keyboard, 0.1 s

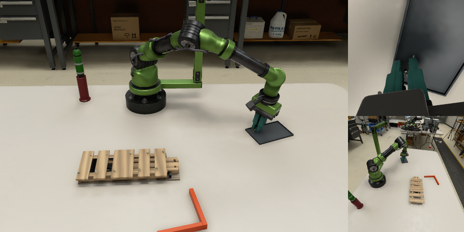R 312 701 977, -10 99 11, 72 15 -68, 10. Camera 723, 0 56 83, 100 0 0

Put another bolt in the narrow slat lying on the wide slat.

> z2
